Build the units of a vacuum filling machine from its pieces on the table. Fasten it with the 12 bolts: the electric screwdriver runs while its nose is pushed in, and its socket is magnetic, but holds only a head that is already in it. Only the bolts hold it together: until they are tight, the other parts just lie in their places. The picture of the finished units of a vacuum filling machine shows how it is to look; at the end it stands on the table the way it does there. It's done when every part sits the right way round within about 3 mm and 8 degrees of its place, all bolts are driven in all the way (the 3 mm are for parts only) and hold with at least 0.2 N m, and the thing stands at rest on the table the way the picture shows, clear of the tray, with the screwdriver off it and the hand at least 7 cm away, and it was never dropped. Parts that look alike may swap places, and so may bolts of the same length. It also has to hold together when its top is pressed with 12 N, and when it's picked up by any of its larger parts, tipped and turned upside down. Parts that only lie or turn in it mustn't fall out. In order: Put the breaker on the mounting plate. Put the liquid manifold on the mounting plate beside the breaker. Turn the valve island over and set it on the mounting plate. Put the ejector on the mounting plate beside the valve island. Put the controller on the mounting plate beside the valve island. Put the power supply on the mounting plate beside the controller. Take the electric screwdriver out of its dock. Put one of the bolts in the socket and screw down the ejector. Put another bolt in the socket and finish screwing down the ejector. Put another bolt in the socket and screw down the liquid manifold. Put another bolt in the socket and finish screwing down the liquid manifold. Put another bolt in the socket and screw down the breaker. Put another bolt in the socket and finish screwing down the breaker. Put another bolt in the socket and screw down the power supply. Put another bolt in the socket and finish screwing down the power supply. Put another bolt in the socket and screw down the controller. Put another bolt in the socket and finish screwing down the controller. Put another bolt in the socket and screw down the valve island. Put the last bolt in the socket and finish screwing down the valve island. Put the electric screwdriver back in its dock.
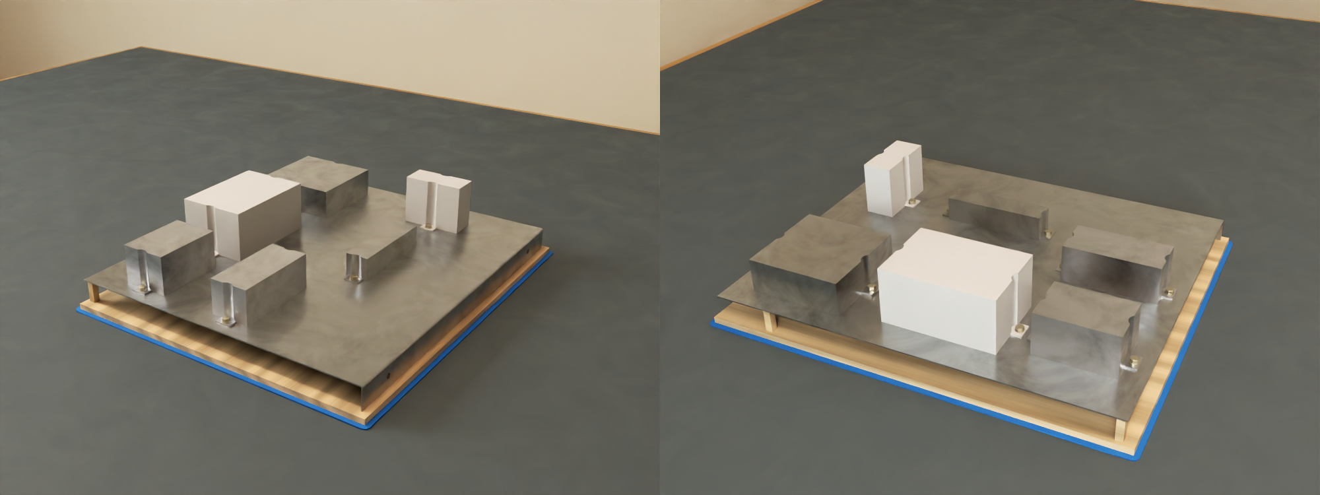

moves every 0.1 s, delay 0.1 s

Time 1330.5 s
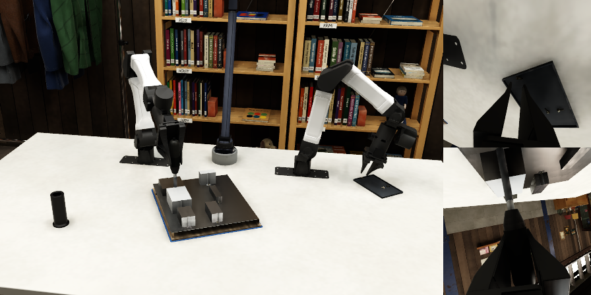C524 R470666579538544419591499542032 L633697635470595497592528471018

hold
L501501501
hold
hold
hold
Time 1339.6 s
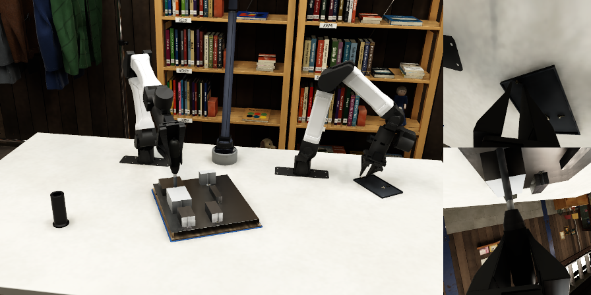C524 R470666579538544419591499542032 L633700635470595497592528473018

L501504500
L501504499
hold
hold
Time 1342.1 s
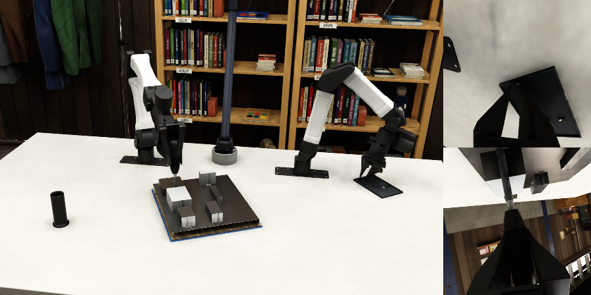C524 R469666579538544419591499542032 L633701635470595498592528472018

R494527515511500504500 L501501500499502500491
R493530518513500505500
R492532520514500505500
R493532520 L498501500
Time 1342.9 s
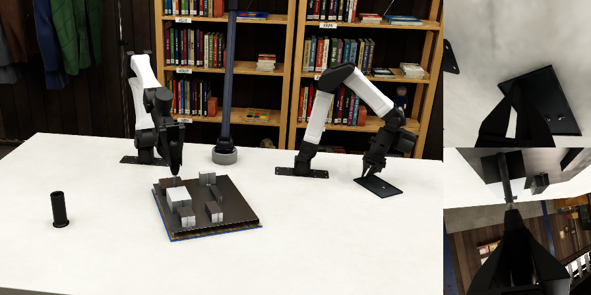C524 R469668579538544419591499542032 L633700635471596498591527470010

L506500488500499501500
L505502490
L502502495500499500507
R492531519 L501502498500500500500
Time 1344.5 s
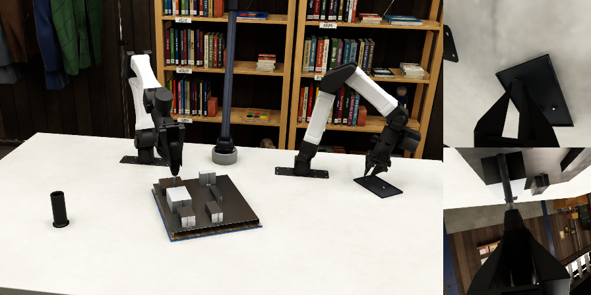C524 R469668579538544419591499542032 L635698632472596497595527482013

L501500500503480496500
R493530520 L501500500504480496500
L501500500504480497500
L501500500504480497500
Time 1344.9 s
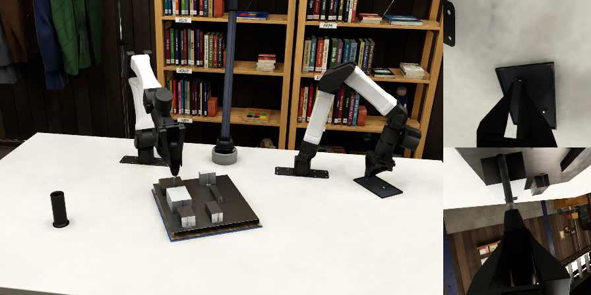C524 R469668579538544419591499542032 L636698632478597495597523508013

L501500500503479496500
L501500500503479496500
R492530520 L501500500503480496500
L501501501504480497500
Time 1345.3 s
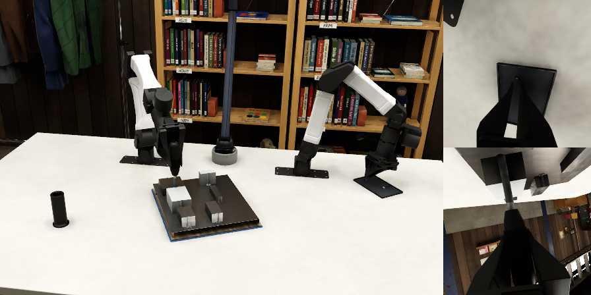C524 R469668579538544419590499543032 L636698632484599494593517534013

L501501501504480497496
L501500500503480497500
L501500500503480496500
L501500500504479496500
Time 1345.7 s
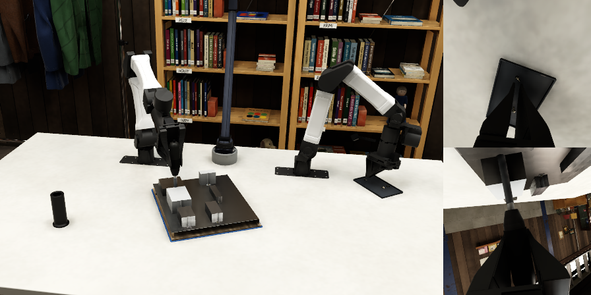C524 R469668579538544419590499543032 L636698632489599495581512557009

R491531519 L501501500504479496500
L500501501503480497500
L500500501503480497500
R492530519 L500500501504480497500
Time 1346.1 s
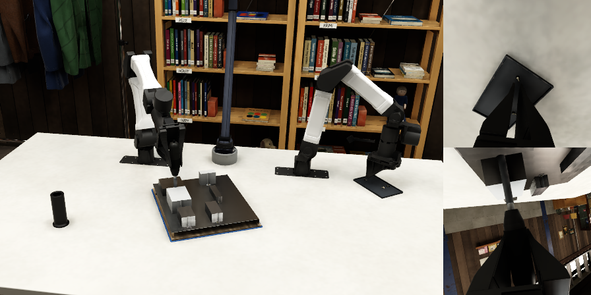C524 R469668579539544419590499543032 L636698633494600497564506577009

L501500501504480496500
L501500501504480496500
L501500500503481496500
L500501500502484497500
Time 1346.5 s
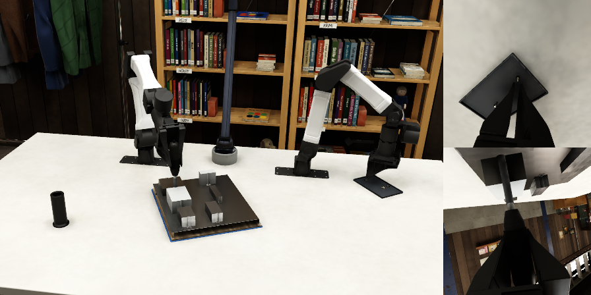C524 R469668579538544419590499543032 L637698633499600502542499591009

L500501500502488498500
L500500500501492499500
L501500500501495499500
L501500500
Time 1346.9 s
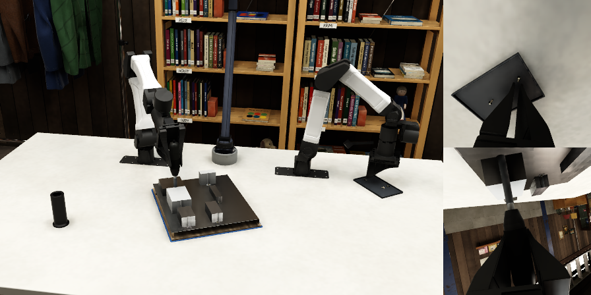C524 R469668579538544419590499543032 L637698633501600503531497595009

hold
hold
hold
hold
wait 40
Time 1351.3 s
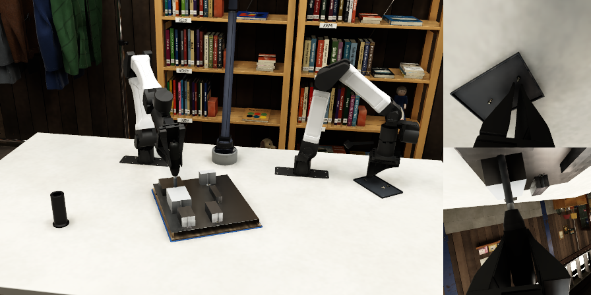C524 R469668579538544419590499543032 L637698633501600504531496595009

hold
hold
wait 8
L500502501499500500500
L500504501498501500500
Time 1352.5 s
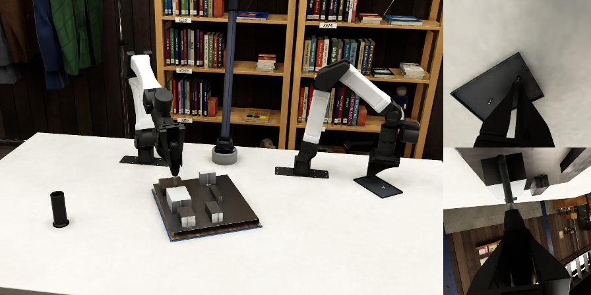C524 R469668579538544419591499543032 L637698633501600503531497595009

L500506501
L500507501
L500506500
L500505500
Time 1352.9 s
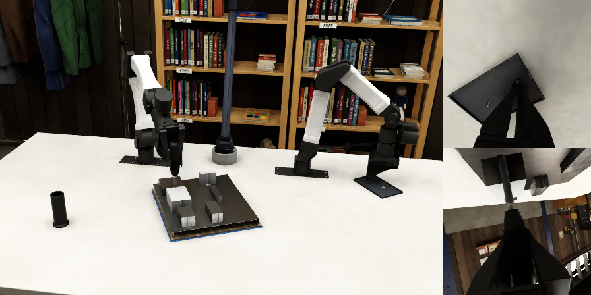C524 R469668579538544419591499543032 L637701633501600502532498595009

L501505500
L501505500
hold
hold
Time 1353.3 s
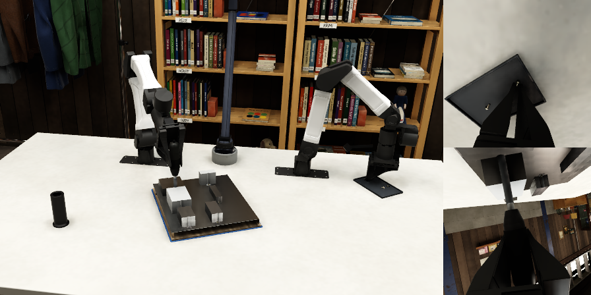C524 R469668579538544419591499543032 L637702633501600502532498595009

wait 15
L500501500500499499500
L500500500500498499500
L500499500
L500500500499498500500
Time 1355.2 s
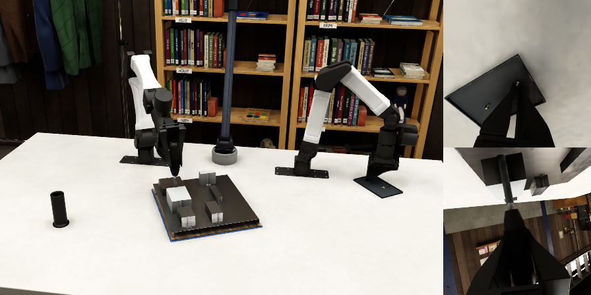C524 R469668579538544419591499543032 L637702633501600502530498595009

L501500500499499500491
hold
hold
L500500499
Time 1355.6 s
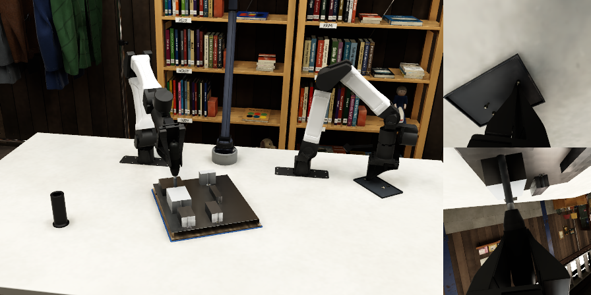C524 R469668579538544419591499542032 L637702633501600502530498596001

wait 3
L500498499
L499497500
L499494500500500501500
L500492499
L500492499500500500500
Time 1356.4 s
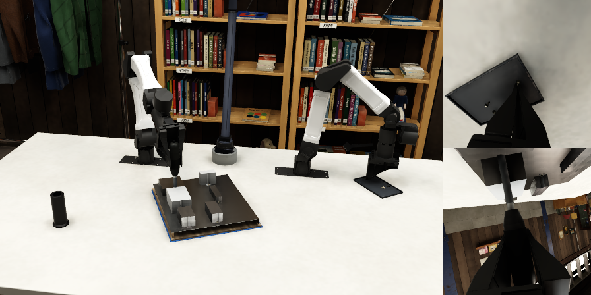C524 R469668579538544419591499542032 L637700633501600502530498595001

L500494500
hold
hold
hold
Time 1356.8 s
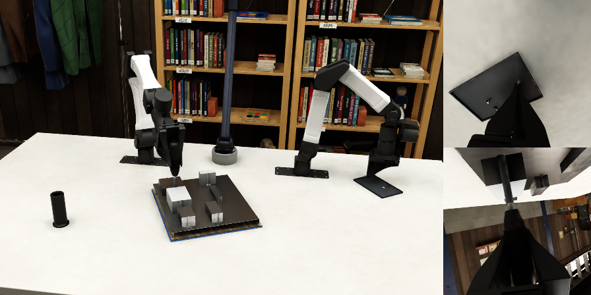C524 R469668579538544419591499542032 L637698633501600502530498595001

hold
hold
hold
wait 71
R492527518 L499498500
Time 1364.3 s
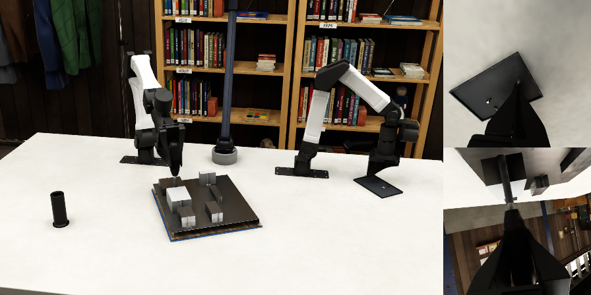C524 R469668579538544419591499542032 L637698633501600502530498595001

R495517512510501503500 L499493500
R498505505505501501500 L499487497
R500494499500501499500 L499482487499501501500
R503486495496500498500 L498481475497503502500
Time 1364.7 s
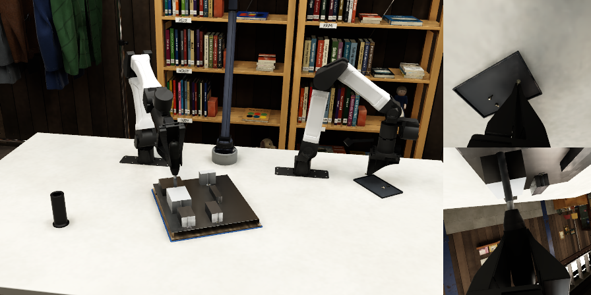C524 R469667578538544419591499542032 L637694632501600501530498595001

R503484495495500497500 L496485460495504502500
R502482495 L493491451494505503500
R502480495 L488495447493505504500
R502480495 L483496446493506505500
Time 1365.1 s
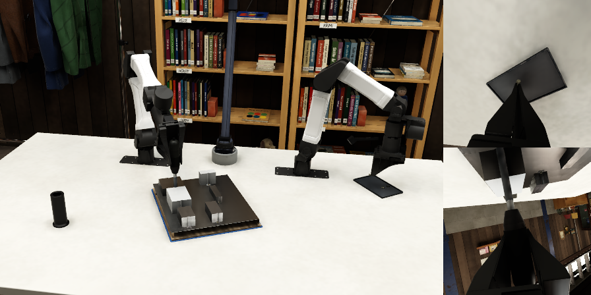C524 R469664578539543419591498542032 L635690615497600494536507593001

R503481495 L479496446494506505500
R502480496 L477496448495506505500
R502473497 L474496451495505506500
R503466497495500498500 L471496453496505507500
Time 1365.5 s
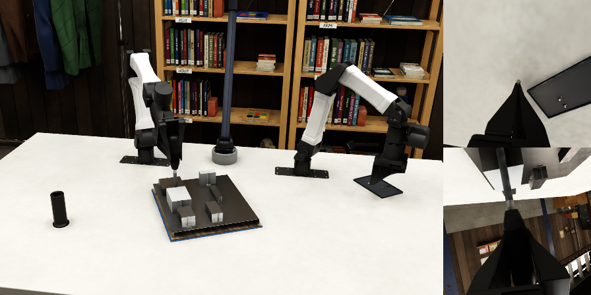C524 R469660579539544419591498542032 L627689595490599487542516589001

R505458495492498495500 L467496455496505507500
R508454492489496492500 L464496457497505507500
R512454489486493490500 L461496460497506508500
R513456488484491489500 L458495462498506508500
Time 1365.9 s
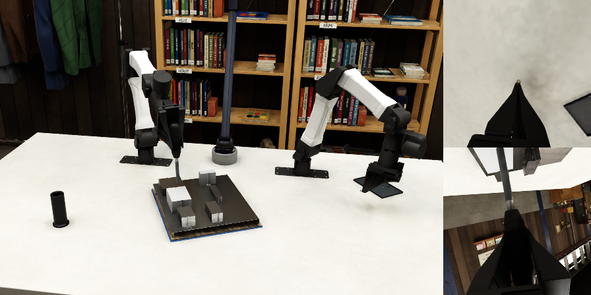C524 R472649578545536418588496547032 L614688579480597483547524585001

R514459490482489488500 L456495465498506508500
R514461493481488488500 L454495468499505508500
R513464497481487490500 L451495471500505508500
R512467500481487491500 L449494473500505508500
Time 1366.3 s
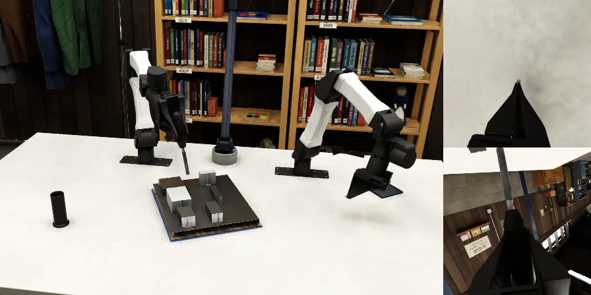C524 R476639576560516422580493560032 L598686566469594483550531581001

R511472503482486492500 L446493476500506508500
R509478506482485494500 L445492479501506508500
R508483509483485495500 L444493482502506508500
R506488511484485496500 L444494485503506508500
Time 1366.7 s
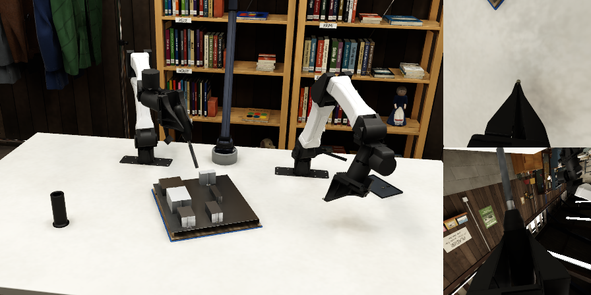C524 R479635579574499433567499574032 L578683557459590486553536577001

R505494509487488498500 L444495489503506507500
R505498505489491499500 L444494492504506507500
R505497502 L445494496504506507500
R504495500493498499500 L444494498505506508500
